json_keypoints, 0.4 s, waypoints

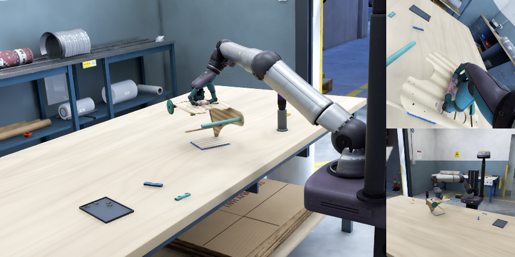R 684 -103 164, 0 0 -100, 50 87 0, 27, tips 16 18 107, 16 76 108, 7 44 67, -10 41 59, -22 40 54. Base. Camera -430 1381 622, 59 -75 -28, -79 -60 -6
{"arm": {"points": [683.4, -103.6, 284.2, 672.2, -123.8, 164.1, 695.7, -82.9, 164.3], "thumb": [15.8, 17.8, 106.9], "index": [16.2, 75.8, 107.5], "middle": [6.6, 44.1, 66.7], "ring": [-9.7, 41.3, 59.3], "little": [-21.6, 40.4, 54.0]}, "base": [0.0, 0.0, 0.000]}

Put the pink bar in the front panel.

{"arm": {"points": [683.4, -103.6, 284.3, 671.7, -124.6, 164.2, 696.2, -82.0, 164.4], "thumb": [15.3, 15.2, 107.5], "index": [15.6, 78.1, 108.4], "middle": [6.6, 44.0, 66.3], "ring": [-9.8, 41.4, 58.7], "little": [-21.1, 40.2, 53.4]}, "base": [0.0, 0.1, 0.000]}
